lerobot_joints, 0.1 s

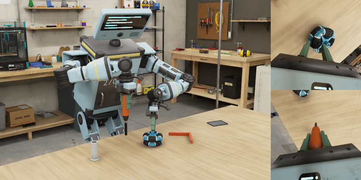R joints 111 41 -77 95 -90 102 -38, 524 -224 270, -1 -1 -100, 100 3 -1, 34. L joints 85 32 -91 118 39 -65 -41, 439 23 69, 37 -36 -86, 63 -59 52, 39. Torso joints 439. Base. Camera 1824 -1125 707, -78 58 -22, 60 80 -1
{"right_j1.pos": 111.5, "right_j2.pos": 41.0, "right_j3.pos": -76.8, "right_j4.pos": 95.1, "right_j5.pos": -89.9, "right_j6.pos": 102.5, "right_j7.pos": -37.9, "right_grip.pos": 30, "left_j1.pos": 85.3, "left_j2.pos": 31.8, "left_j3.pos": -90.9, "left_j4.pos": 117.9, "left_j5.pos": 39.2, "left_j6.pos": -65.4, "left_j7.pos": -41.0, "left_grip.pos": 35, "t1.pos": 438.7, "forward.pos": 0.0, "left.pos": 0.0, "turn_left.pos": 0.0}

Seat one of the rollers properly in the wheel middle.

{"right_j1.pos": 111.5, "right_j2.pos": 41.0, "right_j3.pos": -76.8, "right_j4.pos": 95.2, "right_j5.pos": -89.9, "right_j6.pos": 102.5, "right_j7.pos": -37.8, "right_grip.pos": 0, "left_j1.pos": 85.6, "left_j2.pos": 30.7, "left_j3.pos": -92.2, "left_j4.pos": 115.9, "left_j5.pos": 38.6, "left_j6.pos": -64.4, "left_j7.pos": -40.7, "left_grip.pos": 35, "t1.pos": 439.2, "forward.pos": 0.0, "left.pos": -0.1, "turn_left.pos": 0.0}
